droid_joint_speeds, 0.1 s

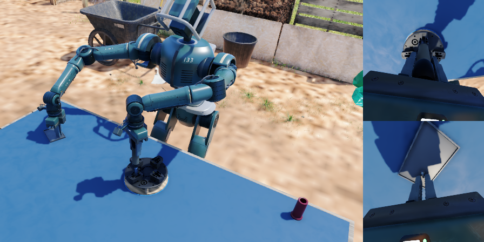R joints 79 59 -105 68 -86 65 78, 495 -462 21, 0 0 -100, -93 -37 0, 8. L joints 104 14 -110 68 -71 80 26, 554 72 209, 1 0 -100, -41 -91 0, 35. Torso joints 377. Base. Camera 1268 615 980, -74 -36 -57, -48 87 7

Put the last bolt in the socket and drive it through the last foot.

[-0.04, -0.02, 0.00, -0.03, 0.00, -0.04, -0.01, 0.92, 0.00, 0.00, 0.00, 0.00, 0.00, 0.00, 0.00, 1.00, 0.000, 0.000, 0.000, 0.00]
